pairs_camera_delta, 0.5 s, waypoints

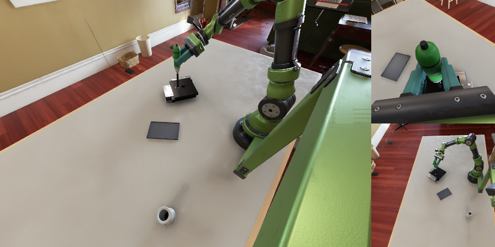R -38 -297 612, -79 56 26, -36 -76 54, 31. Camera 537, 0 -59 -81

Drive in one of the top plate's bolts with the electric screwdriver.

position x=+0 y=+4 z=+4 rotation rx=+0.2 ry=+0.1 rz=-0.1 grip=-31
